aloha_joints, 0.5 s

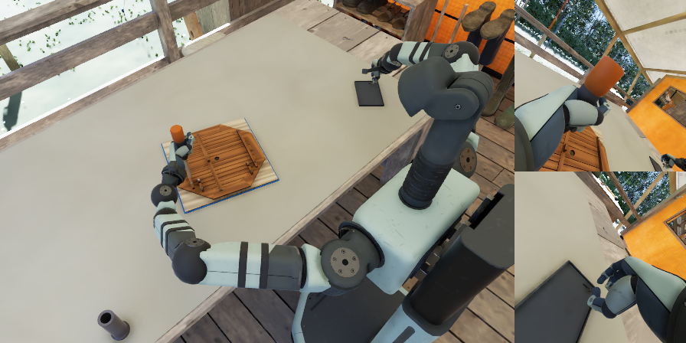R joints 136 51 5 78 30 4 -21, 545 -584 43, 8 -6 -100, 71 -69 10, 2, tips 14 29 90, 15 51 92, 6 36 62, -8 34 55. L joints 106 51 41 77 -45 -25 22, 618 193 207, -2 -100 5, -100 2 0, 0, tips 30 -53 86, 17 -31 58, 5 -30 57, -8 -28 51. Torso joints 580. Base. Camera -74 531 994, 48 -39 -79, -66 -75 -4
[1.844, 0.892, 0.709, 1.346, -0.793, -0.438, 0.379, 0.00, 0.030, -0.053, 0.086, 0.017, -0.031, 0.058, 0.005, -0.030, 0.057, -0.008, -0.028, 0.051, 2.377, 0.889, 0.086, 1.364, 0.532, 0.068, -0.365, 0.03, 0.014, 0.029, 0.090, 0.015, 0.051, 0.092, 0.006, 0.036, 0.062, -0.008, 0.034, 0.055, 0.580, 0.000, 0.000, 0.000]

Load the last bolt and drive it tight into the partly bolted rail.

[1.850, 0.892, 0.706, 1.350, -0.789, -0.438, 0.376, 0.01, 0.028, -0.055, 0.085, 0.018, -0.039, 0.047, 0.005, -0.039, 0.048, -0.008, -0.038, 0.045, 2.266, 0.904, 0.090, 1.298, 0.435, 0.104, -0.390, 0.02, 0.014, 0.028, 0.090, 0.015, 0.050, 0.092, 0.006, 0.036, 0.062, -0.008, 0.034, 0.055, 0.581, 0.000, 0.000, 0.000]
